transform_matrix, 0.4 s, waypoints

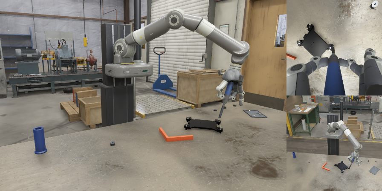R 588 383 142, -9 -19 -98, 7 98 -19, 23, tips 0 -26 158, 30 103 173, 0 20 160, -30 95 176. Base. Camera 1361 -598 426, -85 48 -22, 49 87 0
matrix: -0.994 0.072 -0.086 0.588 0.087 0.979 -0.186 0.383 0.071 -0.193 -0.979 0.142; gripper: 0.023; thumb: 0.000 -0.026 0.158; index: 0.030 0.103 0.173; middle: 0.000 0.020 0.160; ring: -0.030 0.095 0.176
base: 0.000 0.000 0.000

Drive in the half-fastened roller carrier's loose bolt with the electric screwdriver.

matrix: -0.994 0.072 -0.086 0.588 0.087 0.979 -0.186 0.382 0.070 -0.192 -0.979 0.140; gripper: 0.008; thumb: 0.000 -0.011 0.150; index: 0.030 0.108 0.170; middle: 0.000 -0.004 0.146
